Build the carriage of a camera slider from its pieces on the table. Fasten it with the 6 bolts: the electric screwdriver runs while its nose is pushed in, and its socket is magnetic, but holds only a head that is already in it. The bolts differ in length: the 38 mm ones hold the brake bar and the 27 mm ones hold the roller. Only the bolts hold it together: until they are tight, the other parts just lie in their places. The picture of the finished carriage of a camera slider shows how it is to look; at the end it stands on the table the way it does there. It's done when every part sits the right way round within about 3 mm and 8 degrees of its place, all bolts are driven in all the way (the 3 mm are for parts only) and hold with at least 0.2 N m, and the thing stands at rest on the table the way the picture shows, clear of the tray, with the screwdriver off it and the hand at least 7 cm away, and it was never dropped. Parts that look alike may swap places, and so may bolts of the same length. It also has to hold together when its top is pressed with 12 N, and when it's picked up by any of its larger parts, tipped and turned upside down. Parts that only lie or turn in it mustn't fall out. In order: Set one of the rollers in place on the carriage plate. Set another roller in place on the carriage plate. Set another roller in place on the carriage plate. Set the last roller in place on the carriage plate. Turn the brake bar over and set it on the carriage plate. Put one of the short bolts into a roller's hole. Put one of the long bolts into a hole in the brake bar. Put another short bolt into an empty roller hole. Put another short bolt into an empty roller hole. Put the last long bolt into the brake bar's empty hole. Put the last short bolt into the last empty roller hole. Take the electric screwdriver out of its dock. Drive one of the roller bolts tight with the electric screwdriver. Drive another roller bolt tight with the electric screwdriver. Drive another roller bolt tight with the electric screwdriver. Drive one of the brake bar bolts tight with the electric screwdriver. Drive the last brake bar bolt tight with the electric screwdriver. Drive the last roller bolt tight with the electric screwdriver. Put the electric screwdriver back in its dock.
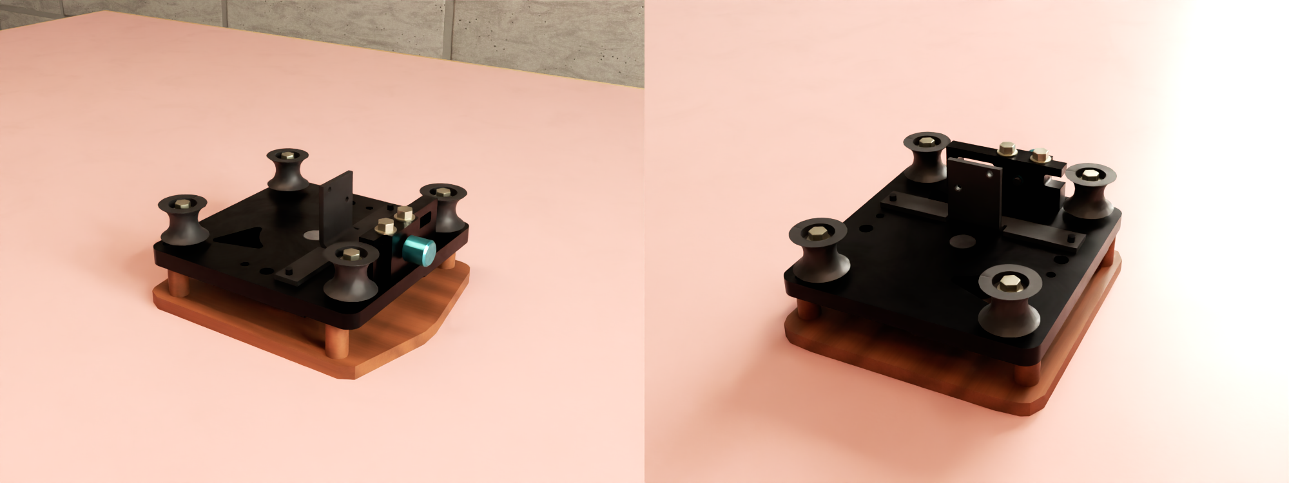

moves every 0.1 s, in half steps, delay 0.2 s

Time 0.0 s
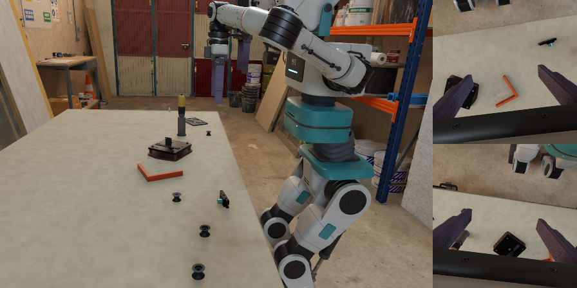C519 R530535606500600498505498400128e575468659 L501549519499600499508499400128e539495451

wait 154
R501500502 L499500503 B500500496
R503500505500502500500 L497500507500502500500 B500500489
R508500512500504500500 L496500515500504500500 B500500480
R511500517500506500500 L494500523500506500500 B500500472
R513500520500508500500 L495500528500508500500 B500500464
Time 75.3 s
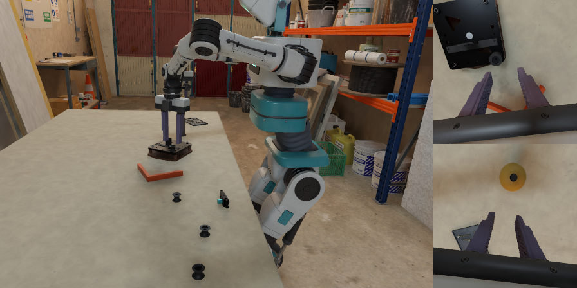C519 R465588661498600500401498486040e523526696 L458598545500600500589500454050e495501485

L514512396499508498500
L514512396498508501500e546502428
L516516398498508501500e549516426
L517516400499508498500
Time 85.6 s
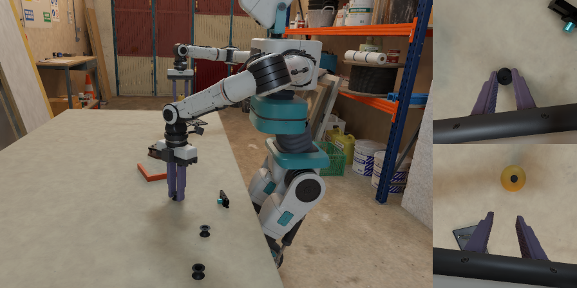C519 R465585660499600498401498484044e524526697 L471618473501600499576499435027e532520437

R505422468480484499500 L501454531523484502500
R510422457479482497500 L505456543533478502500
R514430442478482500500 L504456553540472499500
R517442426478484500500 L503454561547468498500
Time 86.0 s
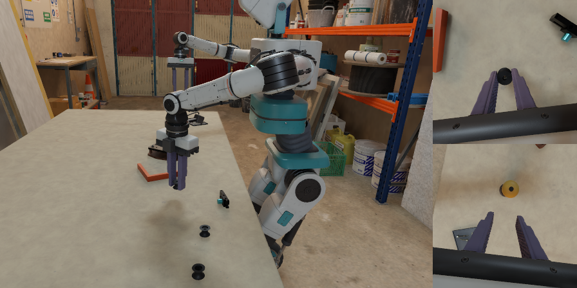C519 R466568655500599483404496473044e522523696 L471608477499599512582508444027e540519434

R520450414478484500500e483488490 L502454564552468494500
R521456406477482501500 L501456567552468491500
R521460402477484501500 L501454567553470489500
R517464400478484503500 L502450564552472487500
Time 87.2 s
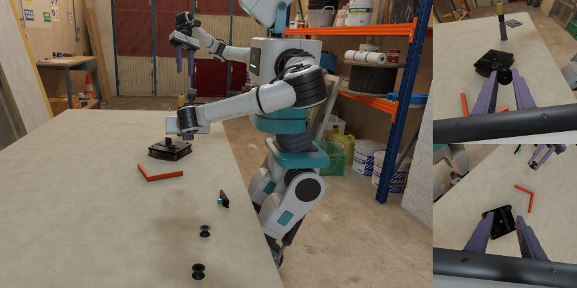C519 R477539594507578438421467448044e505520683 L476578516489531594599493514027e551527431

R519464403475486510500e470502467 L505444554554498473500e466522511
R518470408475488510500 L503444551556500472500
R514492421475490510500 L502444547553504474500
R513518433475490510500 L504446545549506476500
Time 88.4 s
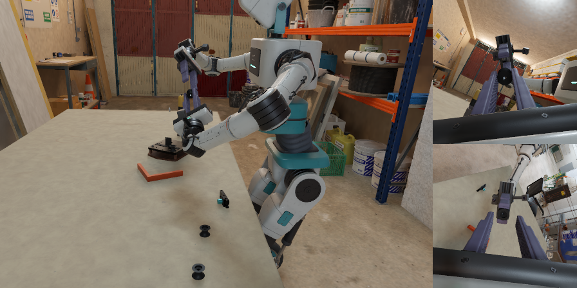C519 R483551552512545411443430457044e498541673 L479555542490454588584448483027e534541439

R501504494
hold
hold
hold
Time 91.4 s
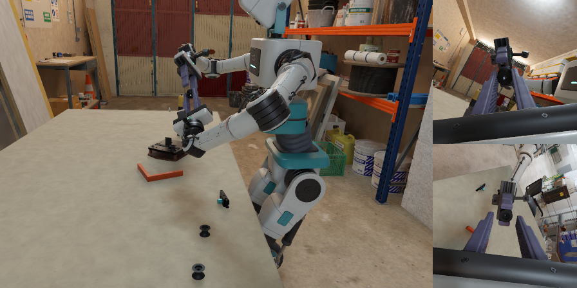C519 R483554549512545411443430457044e497541672 L479555542489454588584448483027e534541439

R501510480502498499500
R501510480
R502508482
R501506487
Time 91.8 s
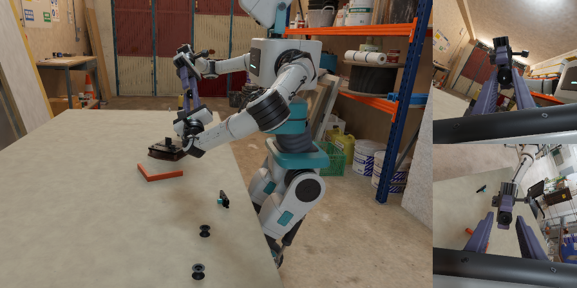C519 R484555545514546412444431455044e494542667 L479555542489454588584448483027e534541439

R502504492
hold
hold
R500500500500500500460
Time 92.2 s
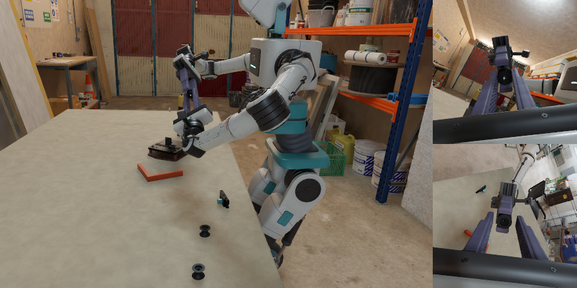C519 R484556543514546412444431455044e494542666 L479555542489454588584448483027e534541439

R498500501500500500460
R498500501500500500460
R500500500500500500460
R500500500500500500473
hold
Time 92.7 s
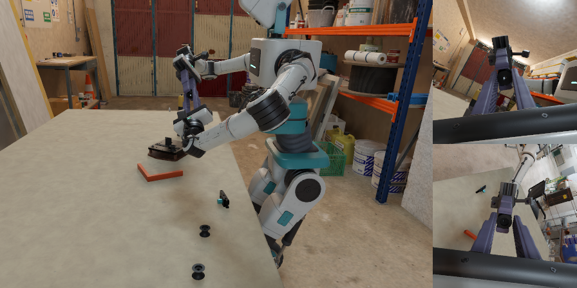C519 R484557543514546412444431455027e494543666 L479555542489454588584448483027e534541439

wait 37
L500502500500500500515
hold
hold
hold
hold
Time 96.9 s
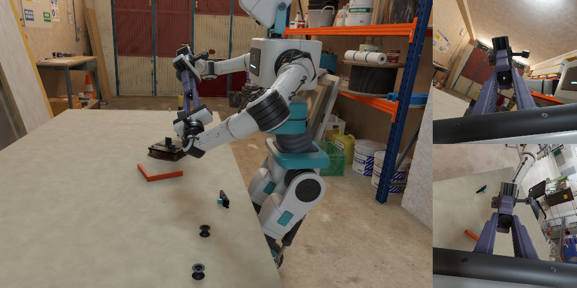C519 R484557543514546412444431455026e494543666 L479555542489454588584448483030e534541439

hold
L500498500
hold
L500500500
R499498503 L501502497
R499498506 L501504494
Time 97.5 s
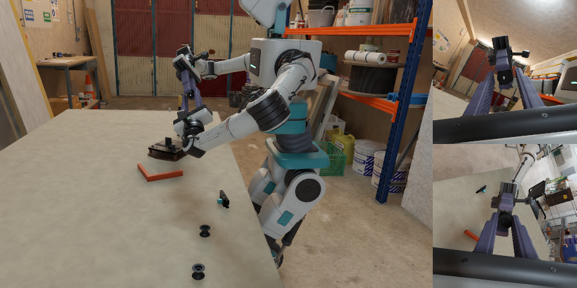C519 R484556543514546412444431455026e494543666 L479555542489454588584448483042e534541439

R498498508 L503508486
R496500512502502499500 L503514476497500499508
R490506524508504497500 L506520462493500500500
R483514536515506497500 L509522448488500501500
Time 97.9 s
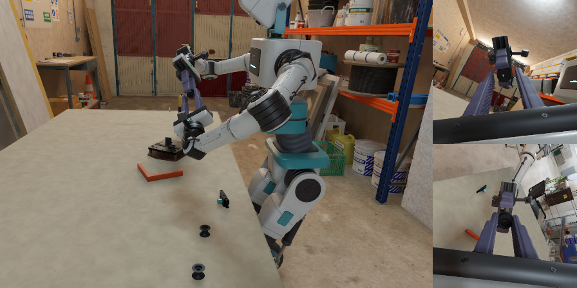C519 R484556544514546412443431455026e494542667 L479557540489455588584448483042e535541439

R477530549523510494500 L510526436482500498500
R474544558530516492500 L509532427476500497500
R469558564539520490500 L509536424470500498500
R464568568542522491500e499462510 L510538421466500499500
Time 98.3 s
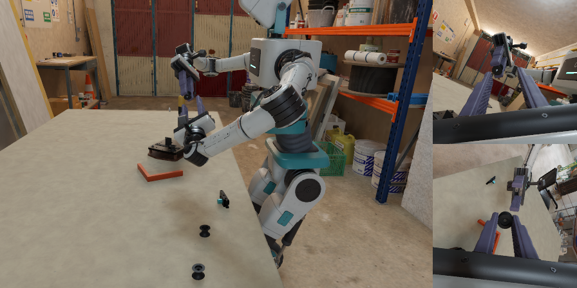C519 R480560554510557418438440450026e496539670 L481562527489465593583446490050e542537435

R458572574543526493500 L510540418464500497500
R456572578544530494500 L510540418464500497500
R456570578544530497500 L510536418464500497500
R457566575542530501500 L511532416464500497500
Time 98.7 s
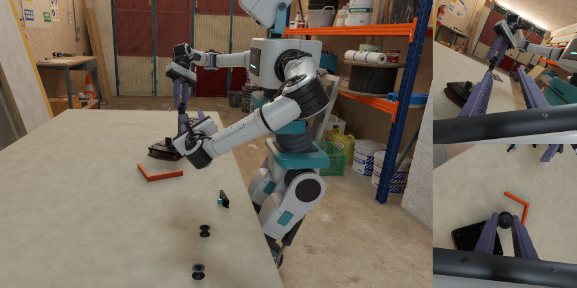C519 R472576572501582442422464448026e496531673 L484572505488495599583444507050e555529430

R459564576540532502500 L513534412464500497500
R463564573538534503500 L513538409464502497500
R465562567535530505500 L513540409464502497500
R467558558531526506500 L510540411463502499500
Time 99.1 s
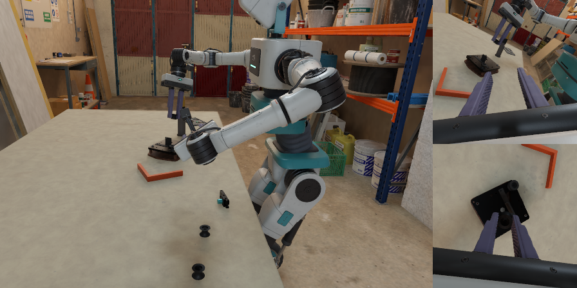C519 R464590588490595471411478461026e495529672 L486579484488522597581446522050e562526429

R474552544523520506500e491502487 L508538412463502499500
R481546529516514506500 L507534411464502497500
R490534514509508503500 L511534408464502497500
R496524505504504502500 L512534410464502497500
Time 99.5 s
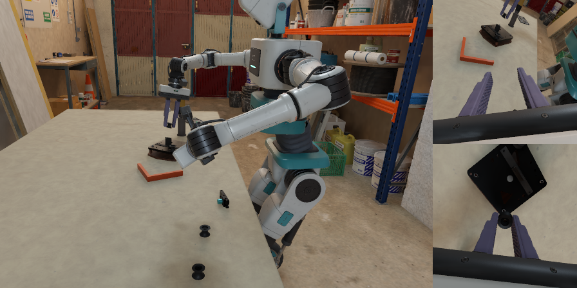C519 R459600597484598490406481471026e494530670 L488585466489545589581453534050e564525429

R498516501 L515534411463502496500
R502508499 L516532412463502496500
L513534409463502496500
R500500500 L513536405463504496500
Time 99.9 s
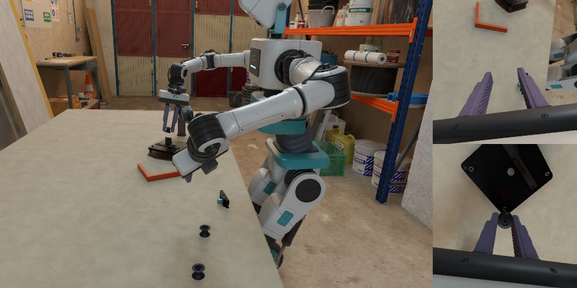C519 R458605598482598493406481473026e493532669 L491592445491568573580462545050e565525429

L511534406463504496500
L510532407463504499500e491492501
L508532405463504499500
L510532404463502496500
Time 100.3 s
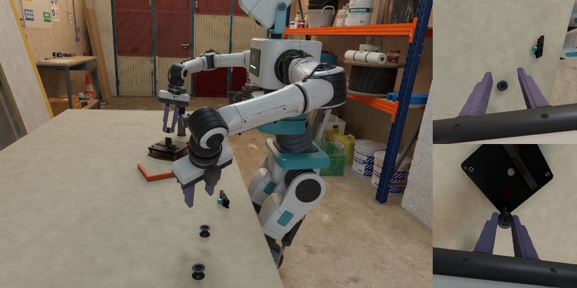C519 R458605598482598493406481473026e493531669 L494598420495587549581475553050e563524429

L512534403462502494500
L513534405463504496500
L512530410466504496500
L510524418468502495500
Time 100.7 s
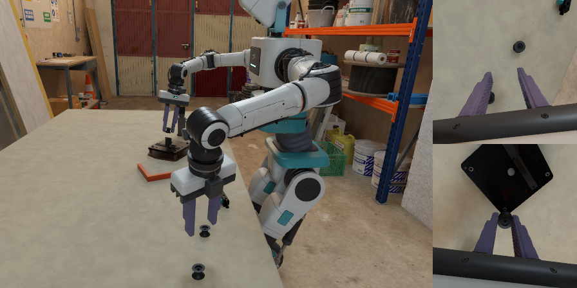C519 R458605598482598493406481473026e493531669 L496604402498596527581486557050e560524429

L507516432472502497500
L505512451479502497500
L506508469487502499500
L503506486493502500500
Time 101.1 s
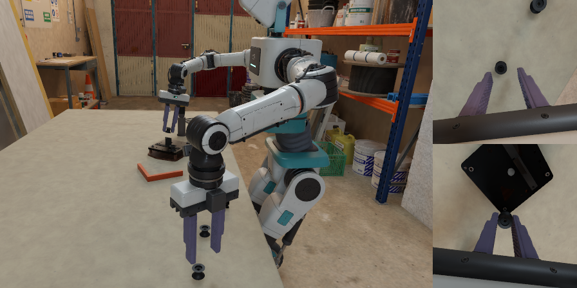C519 R458605598482598493406481473026e493531669 L498607385501600505582496557050e558525430

L501504494
hold
L500500500
hold
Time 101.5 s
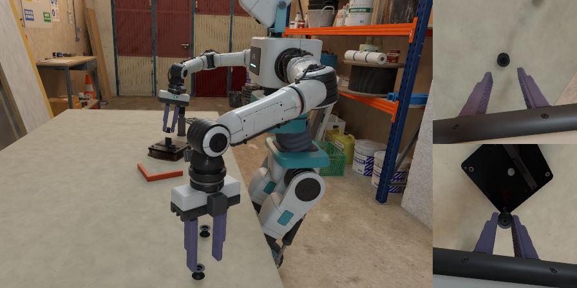C519 R458605598482598493406481473026e493531669 L499608382501600500583499556050e558525430

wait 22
R501502497 L497504502
R501506494501500497500 L493508507
R503514491 L490518514
R504518488501500497500 L488528518
R505518489 L490534517
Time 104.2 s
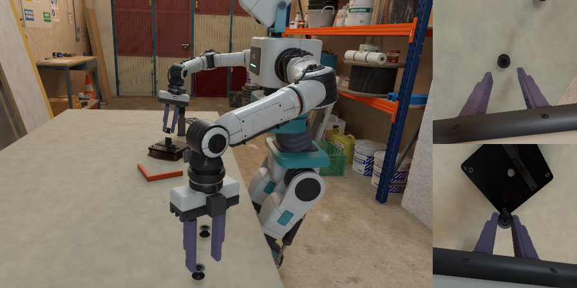C519 R458606597483598493406481473026e493531668 L498609383501600500582499557050e558526430

R504516492 L493536512
R502512496 L497530507500498500500
R497508499 L499522503
R497506499 L501512502
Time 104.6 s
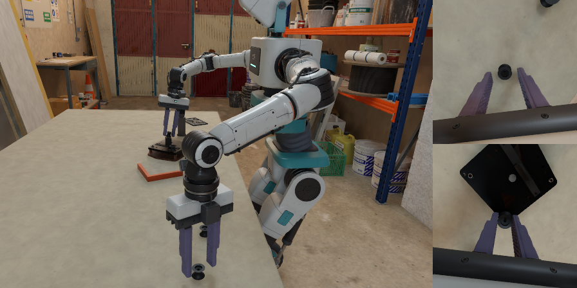C519 R459610595484598494405483473026e492534666 L496617387502600500582498557050e555528430

R500506500 L500506500500500500460
R500504500 L500502500500500500460
R497502499 L500500500500500500460
R496502498 L500500500500500500460
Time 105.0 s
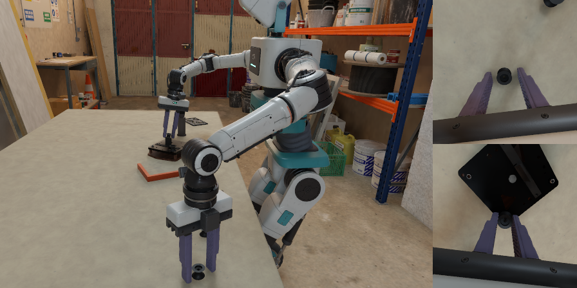C519 R459611595484598494405483473026e492534665 L496619387502600500582498557050e555528430

R494504494 L500500500500500500473
R492504496
hold
R492504498498500501500
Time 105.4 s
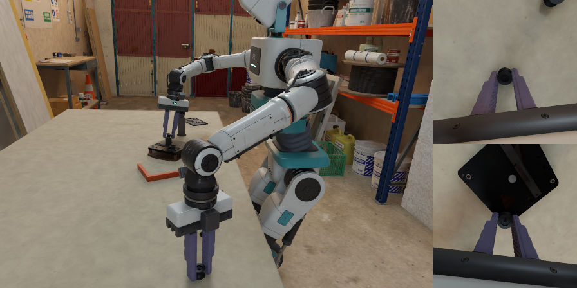C519 R458611594484599494405483473026e491534665 L496619387502600500582498557026e555528430

R490504499
R491504501
R492504503
R494506502500500500500
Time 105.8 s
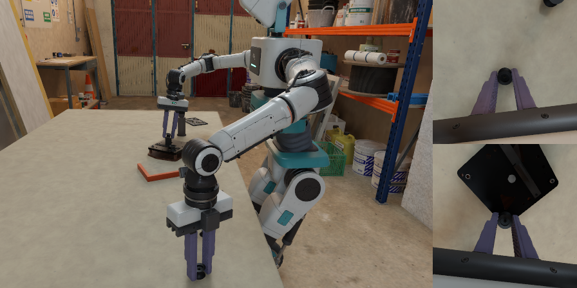C519 R458611595485599494405484473026e491534665 L496619387502600500582499557026e555528430

R494506502501500497500
R493508500503500493500
R494508499505500489500
R496508501507500488500
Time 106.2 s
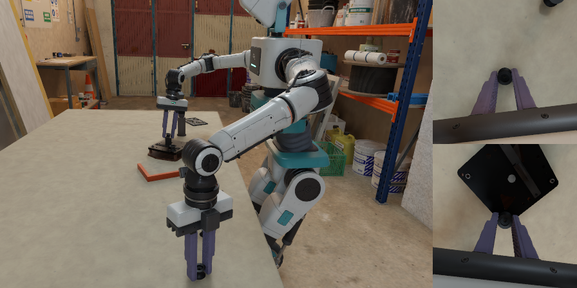C519 R458611595488599494405486473026e491534663 L496619387501600500582499557026e555528430

R498508501505500489500
R498508501503500491500
R500510500503500491500
hold
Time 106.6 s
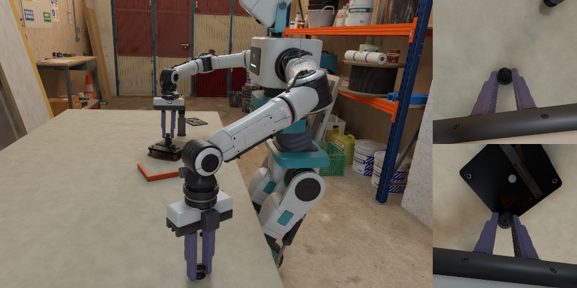C519 R458610595497600498404497472026e488534659 L496619387502600500582499557026e555528430

hold
hold
R500508500499500498500
hold
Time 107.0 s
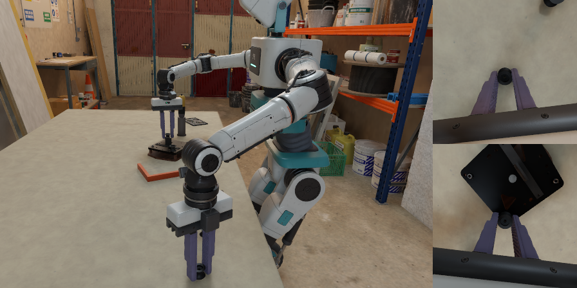C519 R458610595500600499404500472026e488534658 L496619387502600500582499557026e555528430

hold
hold
hold
hold
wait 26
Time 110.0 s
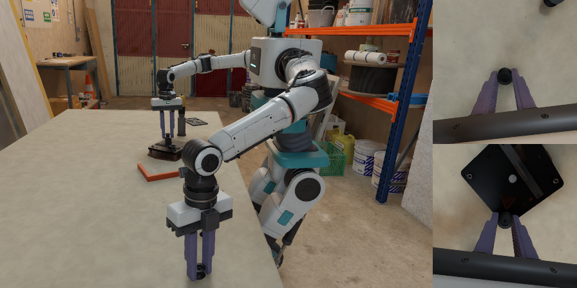C519 R458610595501600499404500472026e488534658 L496619387502600500582499557026e555528430

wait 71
L499500498
R499506503499500503500 L499498498
R498500504499500506500 L499490498
R497494507497500509500 L500484500
R497484509496500515500 L502478499
R498476511497500517500e512482533 L502472499
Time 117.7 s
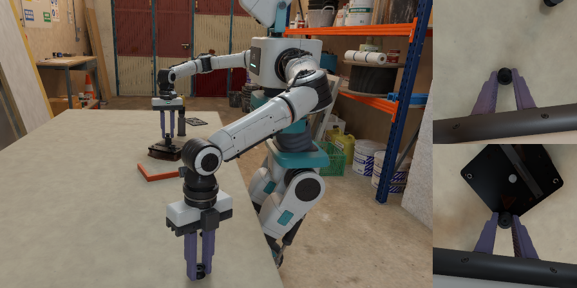C519 R458610595498600498404497472026e489534660 L496618386501600500582499557026e555528430

R500476507496500515500 L500474500
R502480506496500512500 L500478500
R502486506497500509500 L498486501
R499492506 L499494503
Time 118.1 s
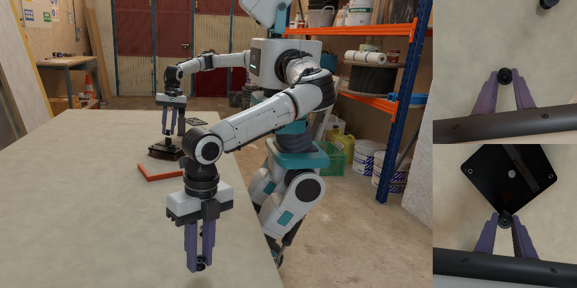C519 R458607597487599495405486472026e491532665 L496613386501600500582499557026e557527430

R499498503498500501500
R500500500 L500500500
hold
hold
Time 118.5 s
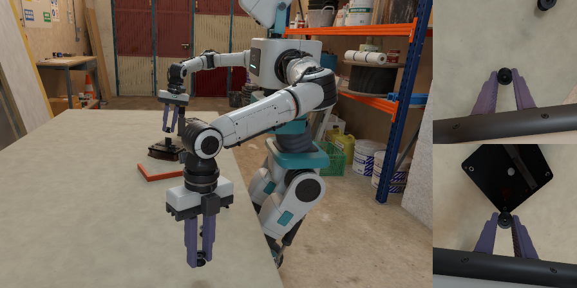C519 R458605598482598493406481473026e493531668 L496611387502600500582498557026e558527430

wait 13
R501502497
R501504494
R502510492499500498500
R504516488498500497500
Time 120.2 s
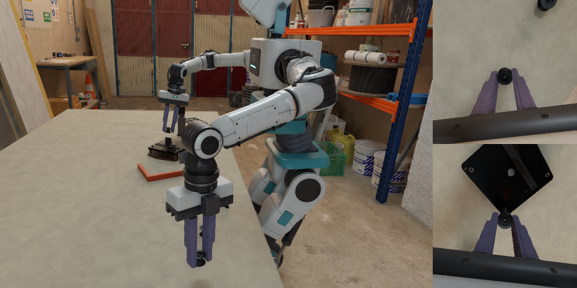C519 R458605597483598493406481473026e493531668 L496611387502600500582498557026e558527430

R504518488498500497500
R502518492498500497500
R502514496
R502508499
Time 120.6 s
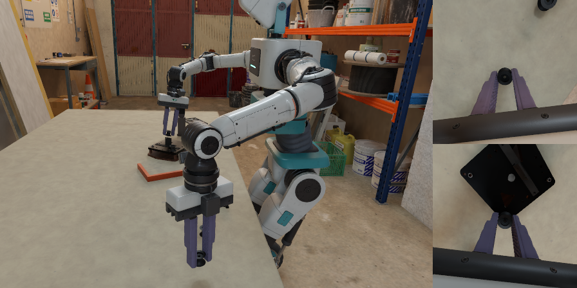C519 R458609595485599492405483473026e492534666 L496611387502600500582498557026e558527430

R500506500
R498508501
R497508499
R497506499
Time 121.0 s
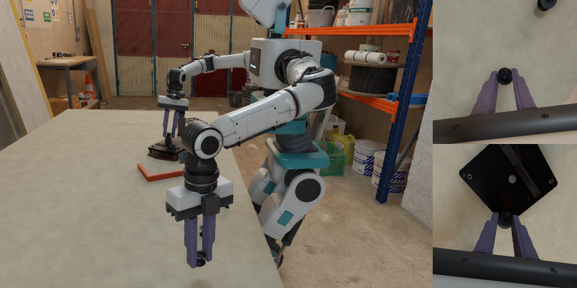C519 R458611595485599491405483473026e492534666 L496611387502600500582498557026e558527430

R496502498
R496502498
R497500495
R495500496498500501500
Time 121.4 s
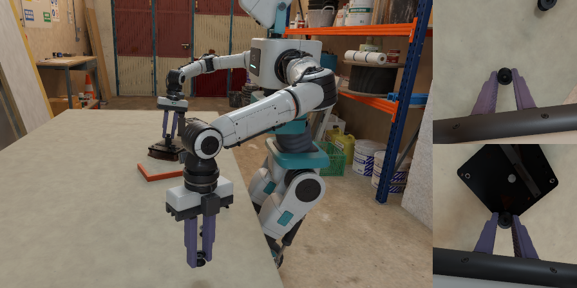C519 R458612595486599492405484473026e492535666 L496611387502600500582498557026e558527430

hold
R496502501
hold
R495502503
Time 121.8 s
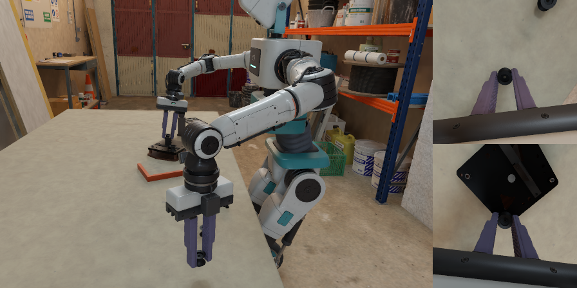C519 R458612595486599491405484473026e492535665 L496611387502600500582498557026e558527430

R495502503500500500500
R494502502502500499500
R496502501504502495500
R496502501503502491500
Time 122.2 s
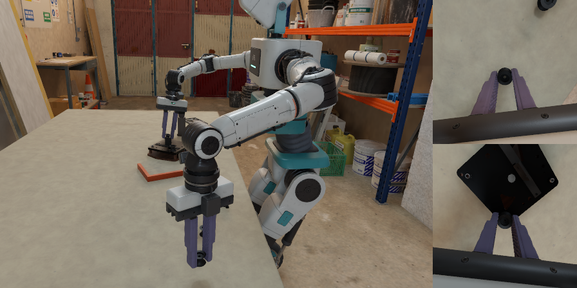C519 R458612595487599491405485473026e492535666 L496611387502600500582499557026e558527430

R497502499504500488500
R497502499505500487500
R498504501505500489500
R500504500503500491500
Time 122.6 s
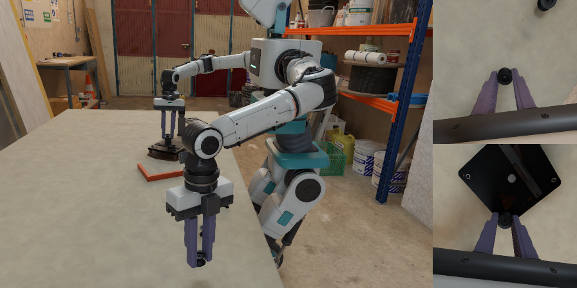C519 R458611594497600495404496473026e489535661 L496611387502600500582499557026e558527430

hold
hold
R500504500500500500500
hold
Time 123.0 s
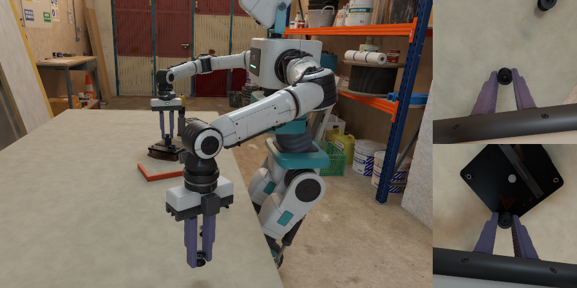C519 R458611594501600496404500473026e488535659 L496611387502600500582499557026e558527430

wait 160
R500504500500500500515 L498500501
R498502501500500500512 L496500505500502500500
L491500518500504500500
L485498534500506500500
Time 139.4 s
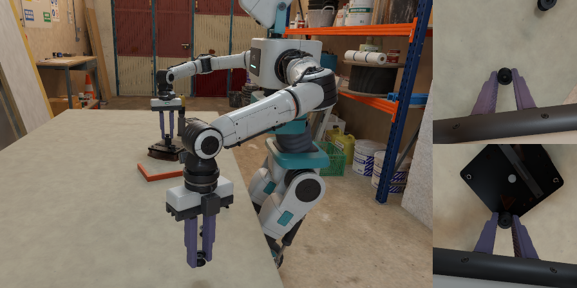C519 R457611594502600496404501473026e488535658 L496611387502600500582498557026e558527430

L480496552501510502500
L476494572502512503500
R500498500 L472492587501514502500
R502496499e499490498 L467490594501516502500e500490500
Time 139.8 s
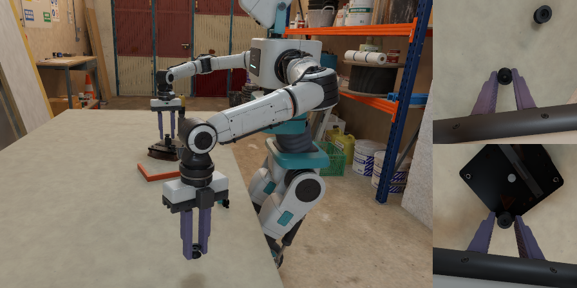C519 R457611595502600496404501473038e488535658 L492610396501600500585499552026e560526430

R502492499 L464490597502518503500
R502484499 L465492598502518503500
R501474502 L467492597502516503500
R498462504 L470488595502516503500
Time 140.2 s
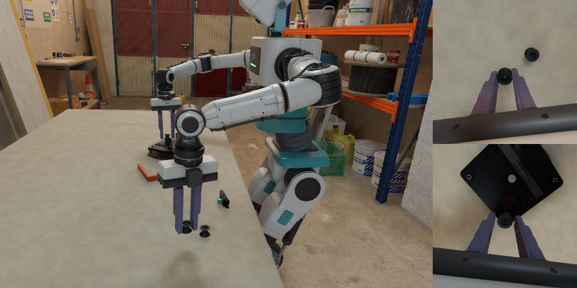C519 R457610594502600496404500473038e488534658 L485608415499600500591501542026e560524430

R493458512500500500505 L469490593501518502500
R485458524 L467492594501518502500
R475462538 L467494597502516503500
R468472556 L468494599502516503500e453500510
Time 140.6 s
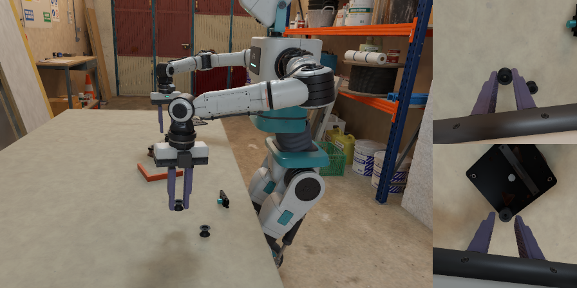C519 R457601596501600496404500472038e489530661 L476606439497600501596503528026e553526430

R464480568501500502497 L467492597501518502500
R463488578 L465492598501518504500
R468492584503500501500 L467494597501516504500
R476492586 L468490596501516504500
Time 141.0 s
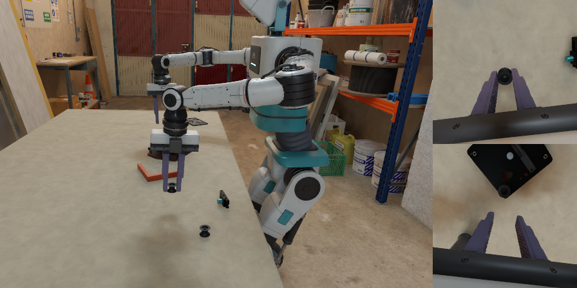C519 R450596607501600496404500472043e491527665 L470604459495600502598504517026e545526433

R487492588 L468488596501518504500e434500528
R498492593501500502500e535490549 L467486597501518502500
R502488595 L466484596501516502500e431502541
R504488596501500502500 L468488599501516504500
